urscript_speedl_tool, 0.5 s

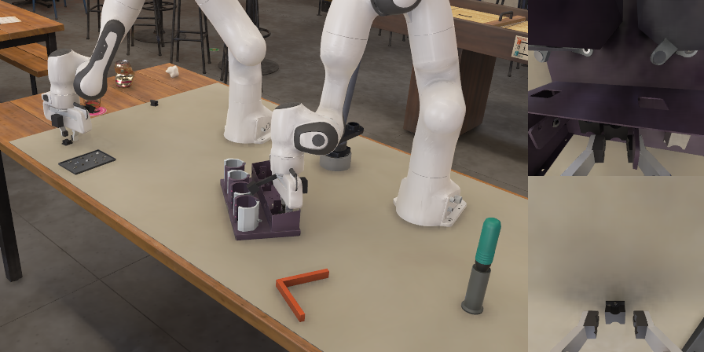R -617 859 1904, -1 100 0, 81 0 -59, 37. L 94 847 1444, 4 98 -17, -19 17 97, 22. Camera 888, 2 46 89, 100 -4 0

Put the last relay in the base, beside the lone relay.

speedl(in_tool([0.000, -0.002, 0.015, 0.00, 0.00, 0.00]), a=5) # right
rq_move(106) # right
speedl(in_tool([0.000, -0.001, 0.002, 0.00, 0.00, 0.00]), a=5) # left
rq_move(209) # left
